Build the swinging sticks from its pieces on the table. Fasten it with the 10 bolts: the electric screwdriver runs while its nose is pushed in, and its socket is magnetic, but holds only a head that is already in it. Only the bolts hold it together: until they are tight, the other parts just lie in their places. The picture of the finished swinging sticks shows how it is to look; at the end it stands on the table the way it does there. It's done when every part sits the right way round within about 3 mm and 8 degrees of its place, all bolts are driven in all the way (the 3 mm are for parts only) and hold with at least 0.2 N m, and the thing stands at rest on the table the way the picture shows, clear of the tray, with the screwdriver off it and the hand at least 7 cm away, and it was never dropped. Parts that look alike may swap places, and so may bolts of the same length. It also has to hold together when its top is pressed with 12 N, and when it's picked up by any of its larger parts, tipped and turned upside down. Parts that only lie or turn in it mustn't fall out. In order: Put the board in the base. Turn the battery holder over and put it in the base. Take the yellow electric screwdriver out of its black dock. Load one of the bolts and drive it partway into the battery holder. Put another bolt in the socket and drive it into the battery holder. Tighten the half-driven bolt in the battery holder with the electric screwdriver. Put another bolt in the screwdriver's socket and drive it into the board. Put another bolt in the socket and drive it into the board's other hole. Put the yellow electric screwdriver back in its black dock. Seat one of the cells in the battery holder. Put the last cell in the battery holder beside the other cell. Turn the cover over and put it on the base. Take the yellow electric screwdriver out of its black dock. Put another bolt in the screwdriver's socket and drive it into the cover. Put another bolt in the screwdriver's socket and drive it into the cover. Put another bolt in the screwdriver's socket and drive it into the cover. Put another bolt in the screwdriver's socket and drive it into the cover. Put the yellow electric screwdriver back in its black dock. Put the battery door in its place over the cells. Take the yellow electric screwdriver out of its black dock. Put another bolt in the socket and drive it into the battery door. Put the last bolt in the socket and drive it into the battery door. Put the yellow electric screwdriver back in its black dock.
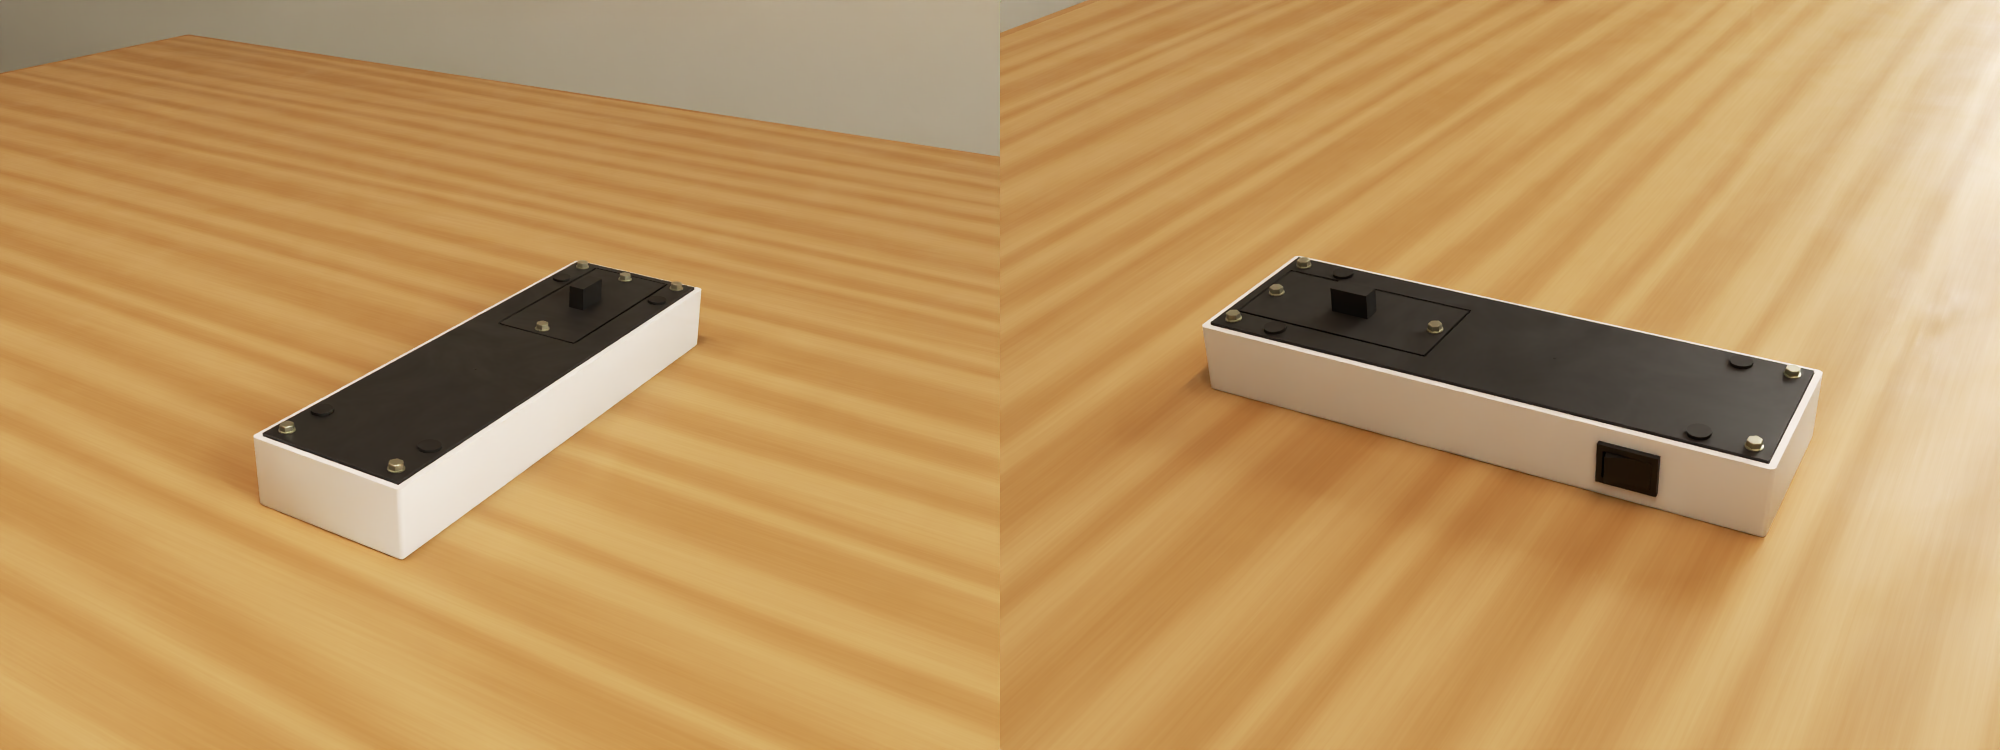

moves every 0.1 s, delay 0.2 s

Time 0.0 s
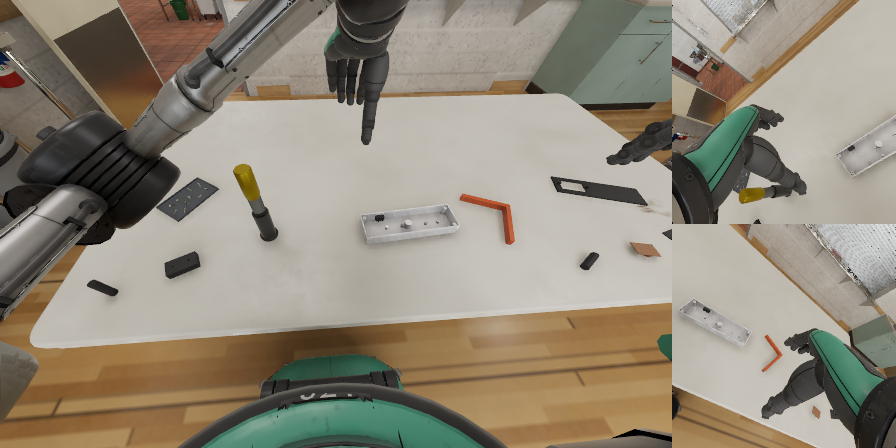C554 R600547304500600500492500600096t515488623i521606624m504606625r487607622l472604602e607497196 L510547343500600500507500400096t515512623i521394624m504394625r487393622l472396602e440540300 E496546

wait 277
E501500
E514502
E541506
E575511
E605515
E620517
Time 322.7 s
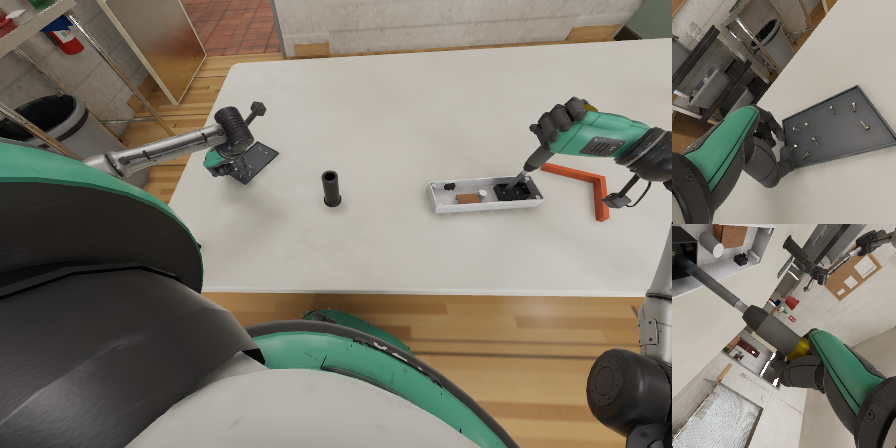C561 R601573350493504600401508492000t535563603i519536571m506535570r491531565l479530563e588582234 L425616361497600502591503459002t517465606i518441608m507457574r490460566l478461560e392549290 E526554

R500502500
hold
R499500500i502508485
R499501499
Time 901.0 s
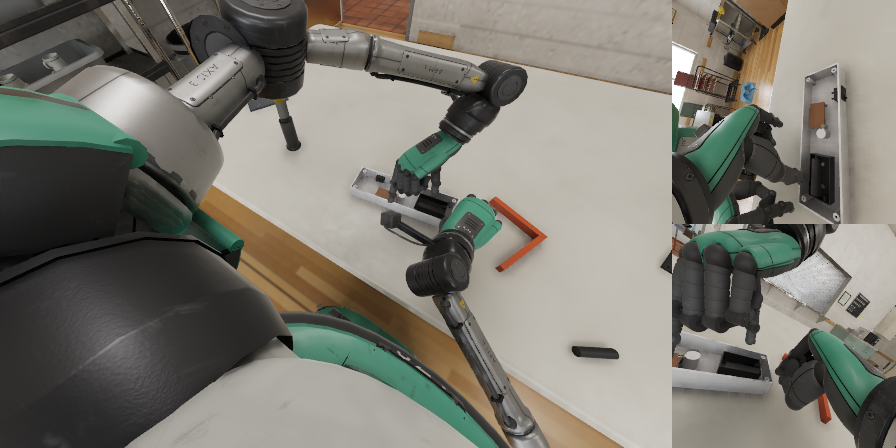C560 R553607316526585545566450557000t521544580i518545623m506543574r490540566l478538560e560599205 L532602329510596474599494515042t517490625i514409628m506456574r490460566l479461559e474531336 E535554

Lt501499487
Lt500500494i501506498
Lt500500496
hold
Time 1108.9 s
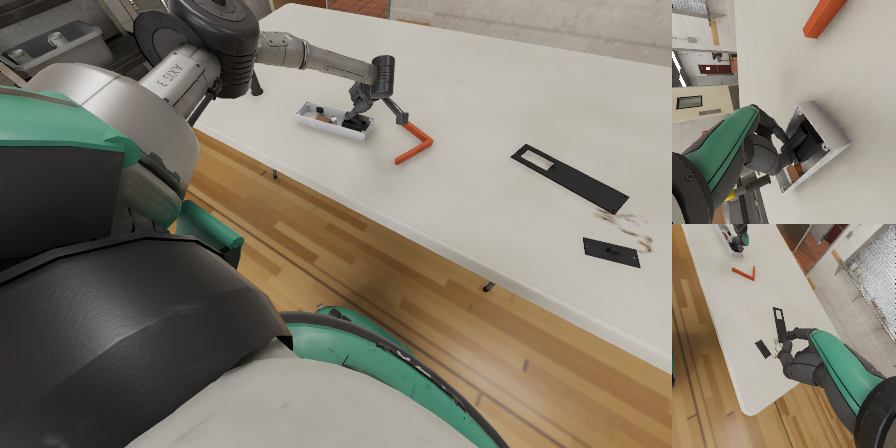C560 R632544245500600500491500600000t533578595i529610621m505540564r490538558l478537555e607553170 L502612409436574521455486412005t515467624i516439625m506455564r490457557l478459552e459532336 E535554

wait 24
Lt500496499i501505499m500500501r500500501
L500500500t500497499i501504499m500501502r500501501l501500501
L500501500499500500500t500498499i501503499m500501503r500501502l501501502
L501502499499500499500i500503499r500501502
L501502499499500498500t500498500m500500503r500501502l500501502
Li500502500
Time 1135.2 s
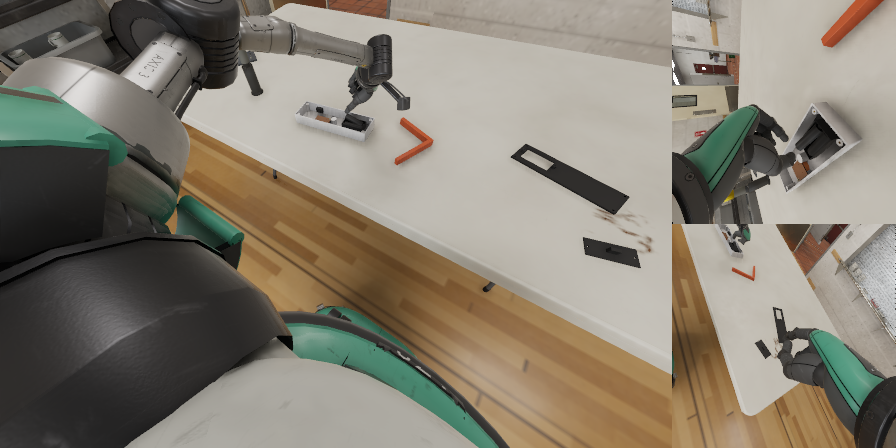C560 R632544245500600500491500600000t533578595i529610621m505540564r490538558l478537555e606553170 L502605409442579518454486412009t515470625i516436625m506457574r490460566l478461559e453528336 E535554

L497499501496500481500t501494498i501505498m500500497r500500497l501499497
L496500501495500481500t500494498i501505498m500500497r500500497
L496500500495500482500t500499500i500500501m500500497r500500497l500500498
L496501500496500483500t500497500i500503500m500500497r500500497l500500498
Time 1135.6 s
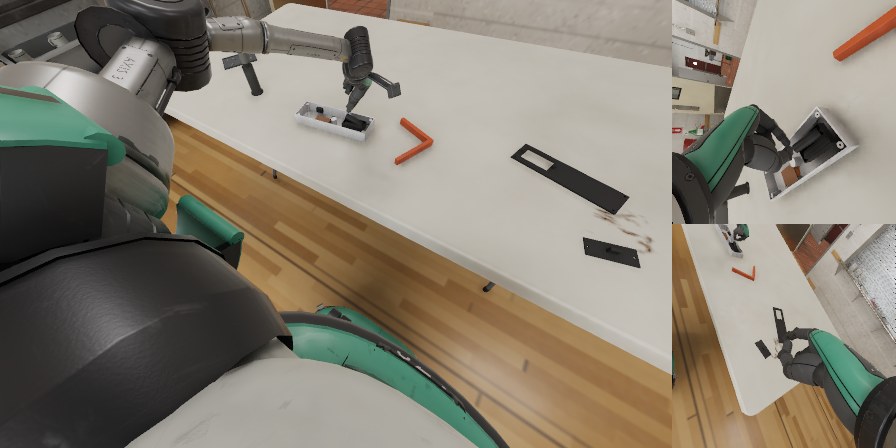C560 R632544245500600500491500600000t533578595i529610621m505540564r490538558l478537555e607553170 L502606409462591513452492413000t516460622i517446623m506457571r490460563l479461557e443528335 E535554

L497502500497500486500t500496499m500500497r500500497l500500498
L498503501498499491500t500495498i501505498m500500497l500499498
L499504500499500495500t500495498i501505498m500500497r500499497l500499498
L500504500499500498500t500495499m500500497l500499498
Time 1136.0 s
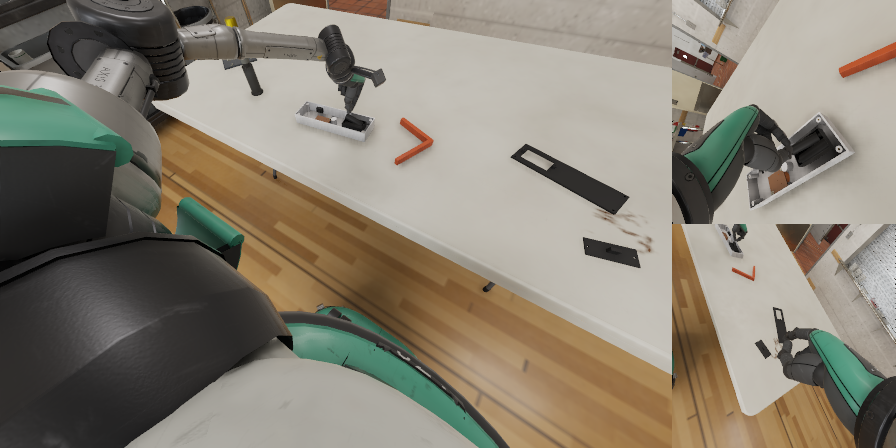C560 R632544245500600500491500600000t533578595i529610621m505540564r490538558l478537555e607553170 L501606409484598508451499413000t516459622i517447623m507456567r490460560l479460554e434530334 E535554

L500503500m500499498
L500501500r500499499l500499499
Lm500499499
Lr500499499
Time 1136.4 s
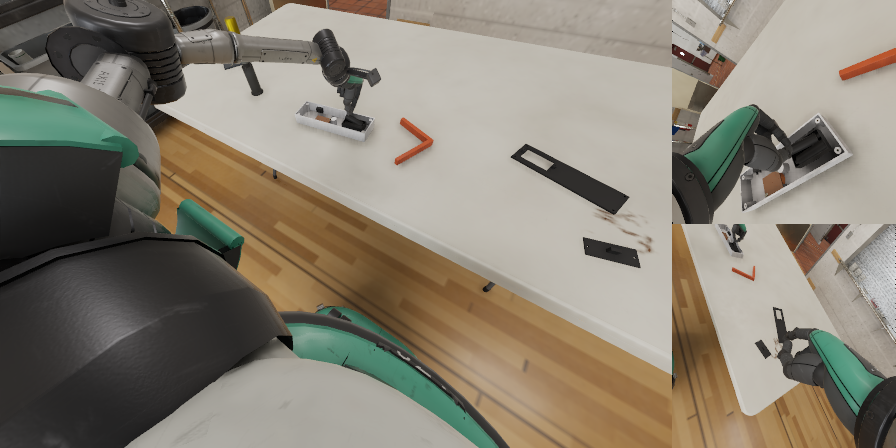C560 R632544245500600500491500600000t533578595i529610621m505540564r490538558l478537555e607553170 L501608409488599506451500413000t516458622i517447623m507456564r490459557l478459552e433530333 E535554

Li501505498r499499499
hold
hold
Lr500499500
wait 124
L500501500
hold
L500501500
L500501500
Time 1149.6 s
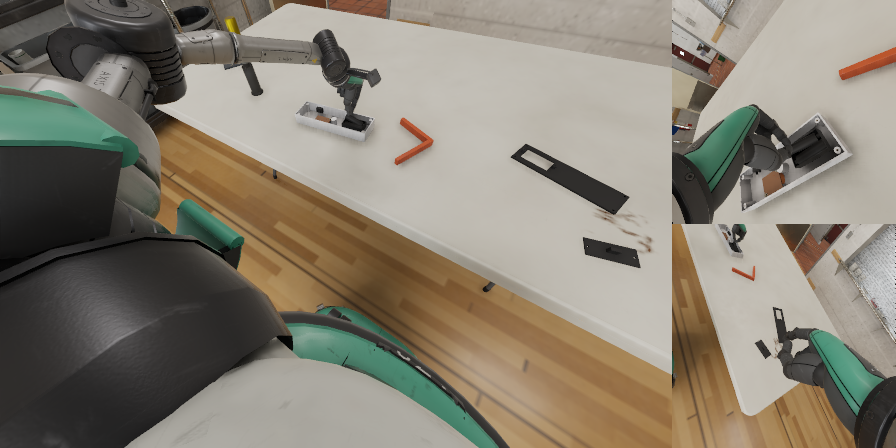C560 R632544245500600500491500600000t533578595i529610621m505540564r490538558l478537555e607553170 L501608409488599506451499413000t516458623i517447623m507455563r490457556l478458551e433531333 E535554

hold
L500501500
L500501499
L500502499
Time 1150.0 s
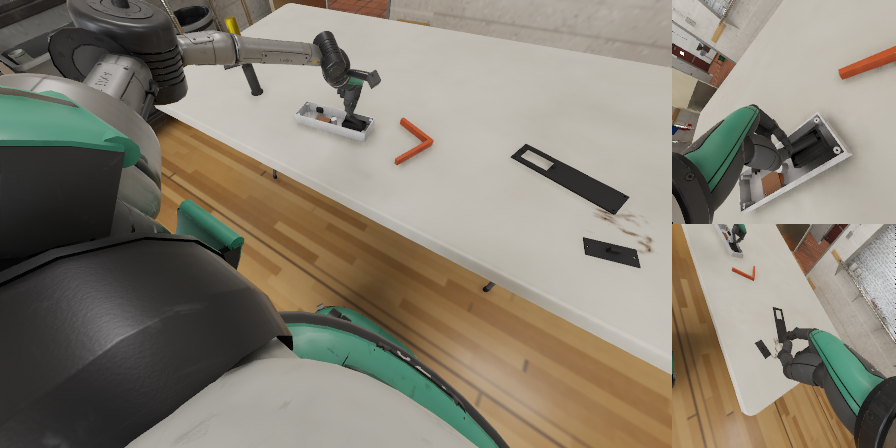C560 R632544245500600500491500600000t533578595i529610621m505540564r490538558l478537555e607553170 L501609409488599506451499413000t516458623i517447623m507455563r490457556l478458551e433531333 E535554

hold
L500499500
hold
hold
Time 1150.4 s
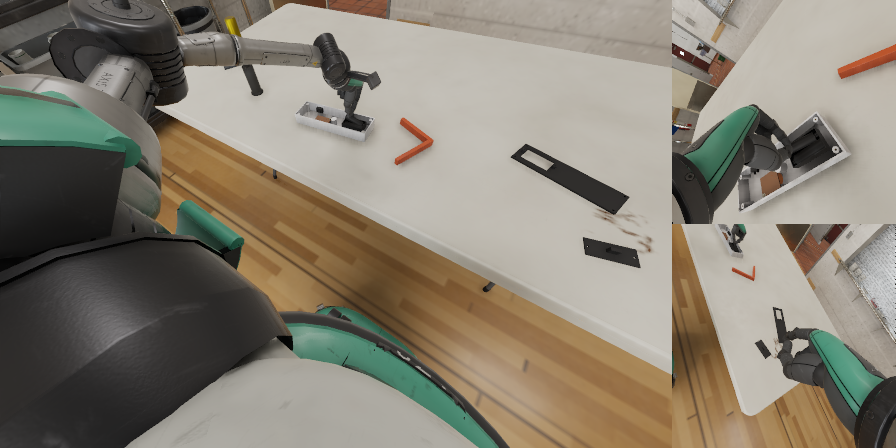C560 R632544245500600500491500600000t533578595i529610621m505540564r490538558l478537555e607553170 L501610409488599506451499413000t516458623i517447623m507455563r490457556l478458551e434531334 E535554

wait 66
L499500500
L499501500
hold
L500501500
L501501500
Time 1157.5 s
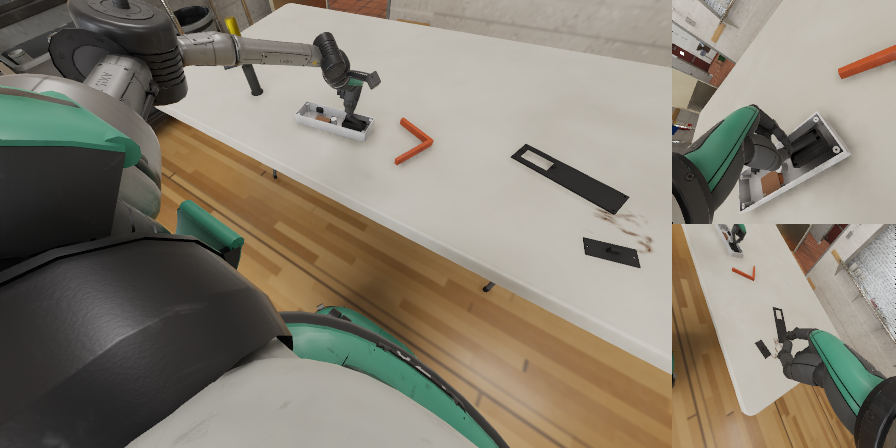C560 R632544245500600500491500600000t533578595i529610621m505540564r490538558l478537555e607553170 L501609409488599506451499413000t516458623i517447623m507455563r490457556l478458551e433531333 E535554

L500501500
L500501500
hold
L500501500
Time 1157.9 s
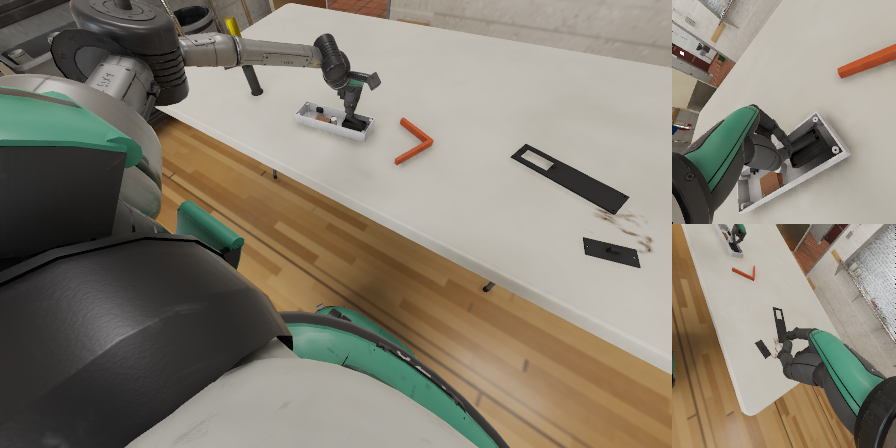C560 R632544245500600500491500600000t533578595i529610621m505540564r490538558l478537555e607553170 L501610409488599506451499413000t516458623i517447623m507455563r490457556l478458551e434531334 E535554

L500502500
hold
L500499500t500498500i500502500
Lt500499500i500501500m500500502r500501501l501501501
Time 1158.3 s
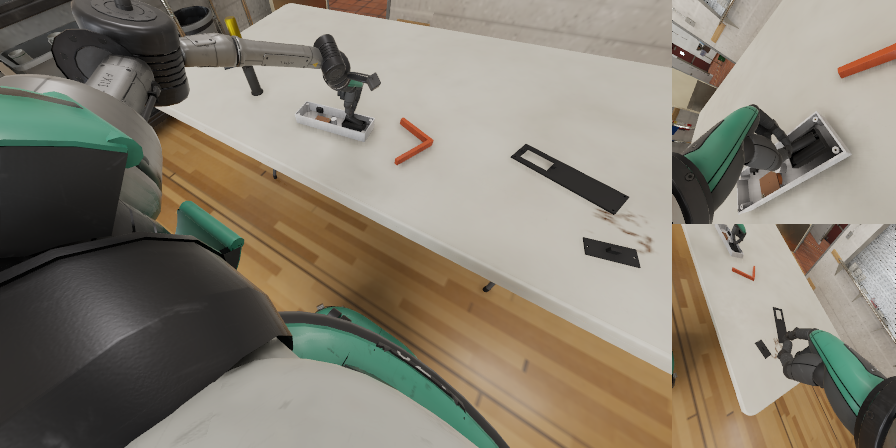C560 R632544245500600500491500600000t533578595i529610621m505540564r490538558l478537555e607553170 L501610409488599506451499413000t516458623i517447623m507455563r490457556l478458551e434531334 E535554

Li500502500m500501503r500501502l501501502
Lt500496499i500505499
Lt501495498i501506498m500500501
Lt501493498i501507498m500500499r500500499l500500499
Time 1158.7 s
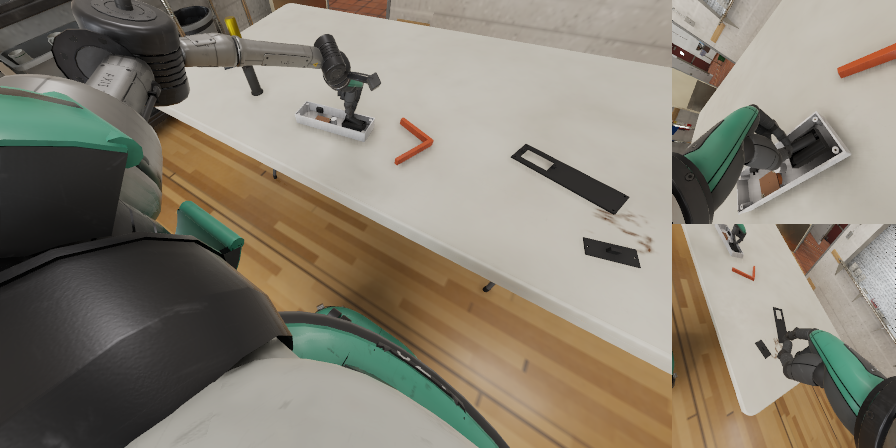C560 R632544245500600500491500600000t533578595i529610621m505540564r490538558l478537555e607553170 L501610409488599506451499413000t515459623i517446624m507455564r490458557l479459552e434531334 E535554

Lt501492497i502508497m500499498r500499499
Li501507497r500499498l500499499
Li501508497l500499499
Lm500500499
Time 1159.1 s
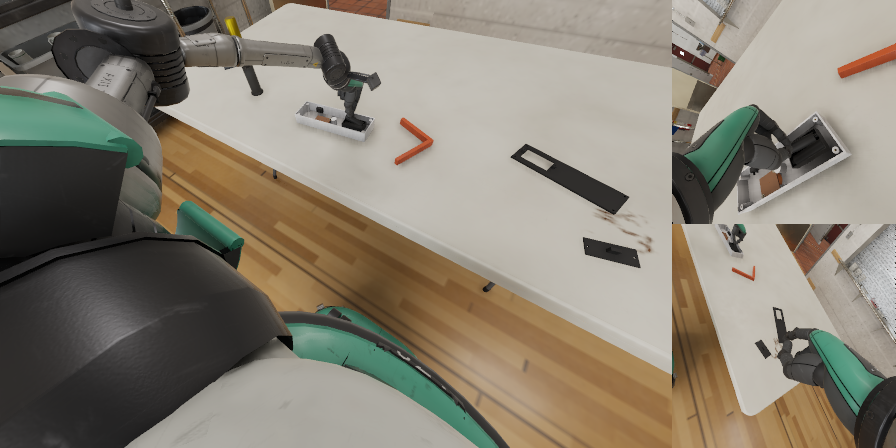C560 R632544245500600500491500600000t533578595i529610621m505540564r490538558l478537555e607553170 L501610409488599506451499413000t516458623i517447624m507455565r490458557l478459552e434531334 E535554

hold
hold
hold
hold
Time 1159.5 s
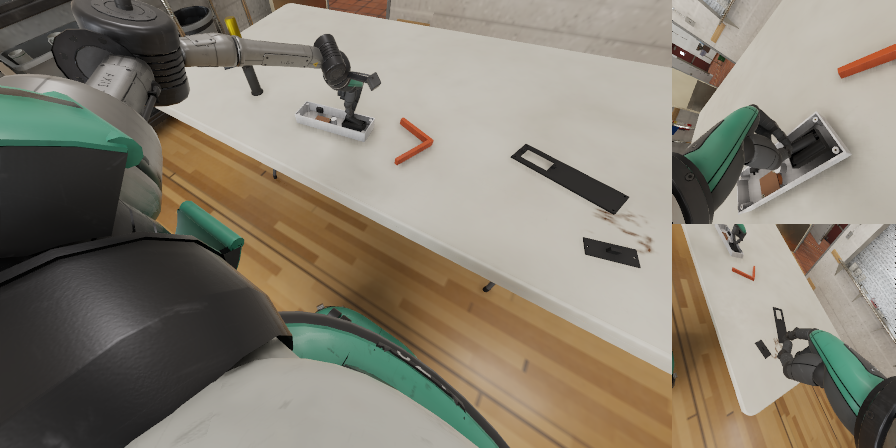C560 R632544245500600500491500600000t533578595i529610621m505540564r490538558l478537555e607553170 L501610409488599506451499413000t516458623i517448624m507455563r490457556l478458551e434531334 E535554

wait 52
L500501499
hold
L500501499t501495498i501505498
L500501499t500497499i500503499m500500501r500500501l501501501
Lm500501502r500501502l501501502
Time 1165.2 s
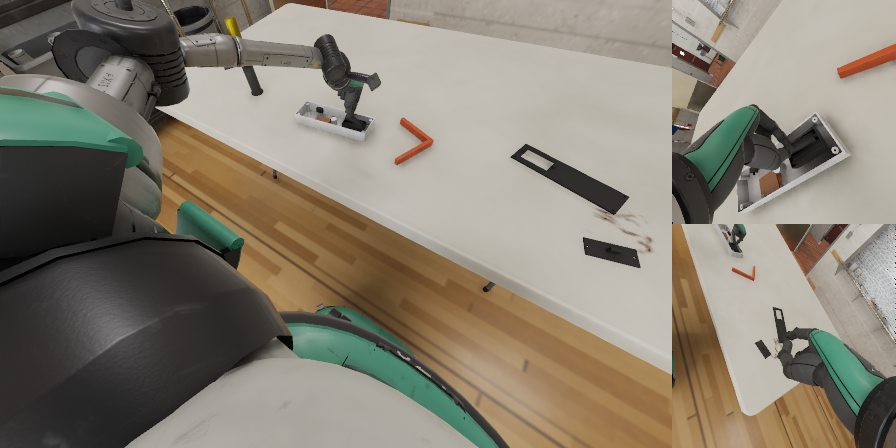C560 R632544245500600500491500600000t533578595i529610621m505540564r490538558l478537555e607553170 L502610409488599506451499413000t515458623i517448624m507455563r490457556l478458551e434531334 E535554

L501501499m500501503
L501502499r500501502
Ll500500501
Lm500500501
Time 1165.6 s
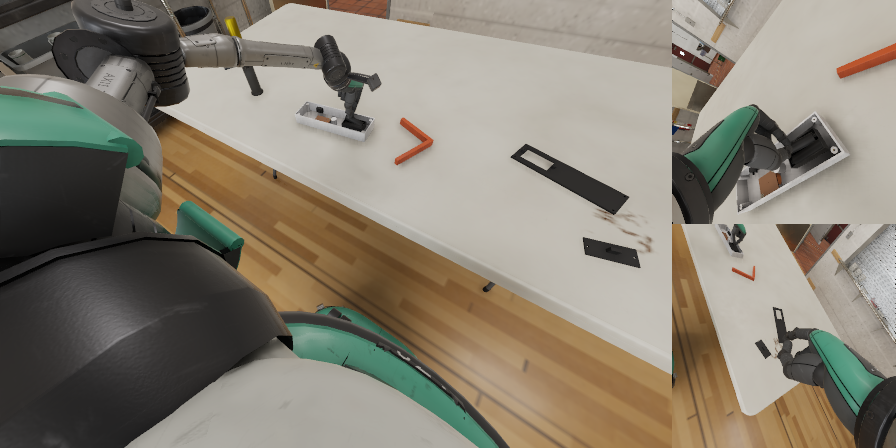C560 R632544245500600500491500600000t533578595i529610621m505540564r490538558l478537555e607553170 L502610408488599506451499413000t515459623i517447625m507456565r490458558l479459553e434531334 E535554

L501500500t501495499i501505498
L501500499t501494498i501506498m500500499r500500499
L499499500t501493498i501507498r500499498l500500499
L499499500t501492497i501508497m500499498l500499498
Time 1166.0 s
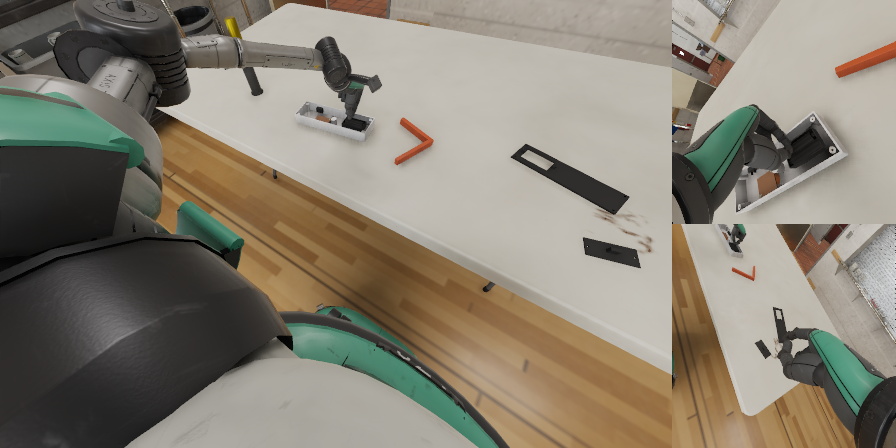C560 R632544245500600500491500600000t533578595i529610621m505540564r490538558l478537555e607553170 L502611408488599506451499413000t515459623i517447625m507456567r490458559l478459554e434532334 E535554

Lt501492497m500499498r500499498
Lm500499498
Ll500500499
hold
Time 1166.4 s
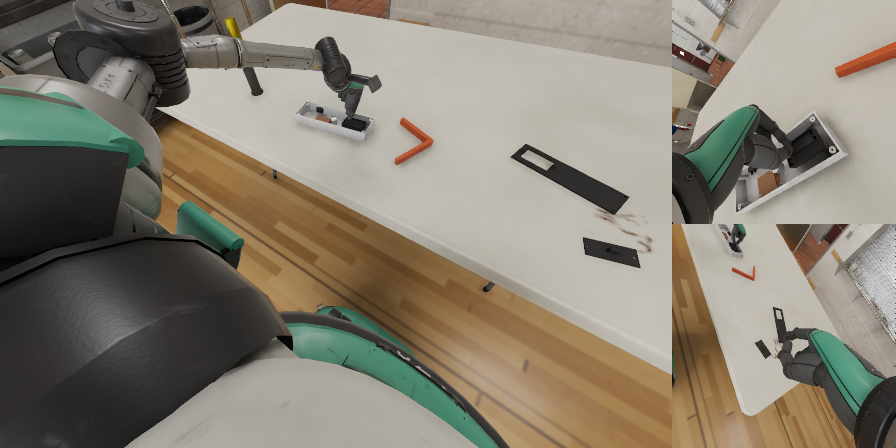C560 R632544245500600500491500600000t533578595i529610621m505540564r490538558l478537555e607553170 L502611408488599506451499413000t515458623i517448625m507455565r490458557l478459552e434532334 E535554

Lt501492497
Lm500500499r499500499
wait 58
L500499500
L500496500
L499493499
L496491495
L492491490
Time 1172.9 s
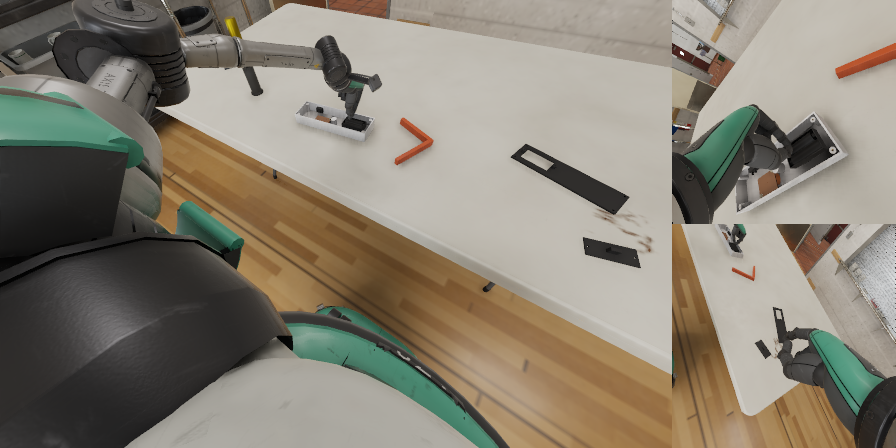C560 R632544245500600500491500600000t533578595i529610621m505540564r490538558l478537555e607553170 L502610408488599506451499413000t515458623i517448624m507455563r489457556l478458551e434531334 E535554

L487491484
L486493482
L487496484
L492498489
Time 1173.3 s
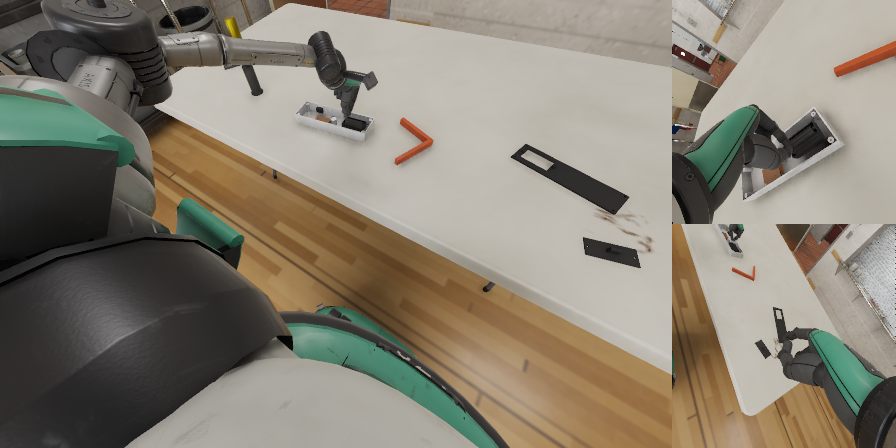C560 R632544245500600500491500600000t533578595i529610621m505540564r490538558l478537555e606553170 L498607403488599506451500413000t515458623i517448624m507455563r489457556l478458551e428530332 E535554

hold
hold
hold
hold
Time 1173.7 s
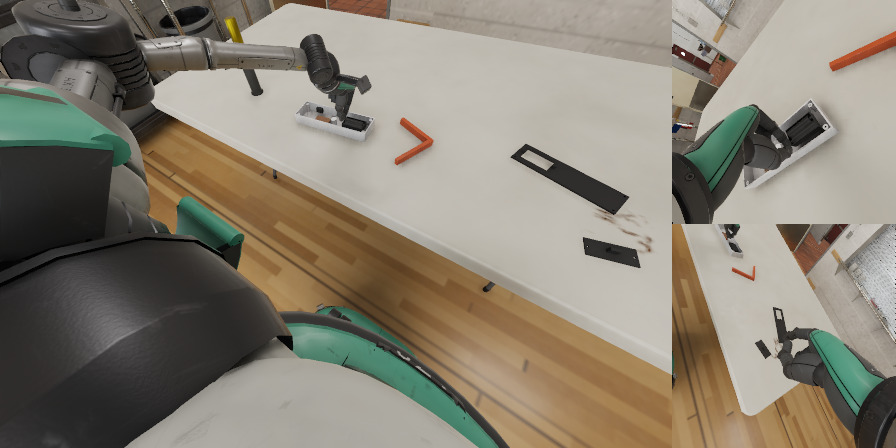C560 R632544245500600500491500600000t533578595i529610621m505540564r490538558l478537555e607553170 L496606400488599506451500413000t515458623i517448624m507455563r489457556l478458551e423530330 E535554

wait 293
E494500
E473498
E441496
E409495
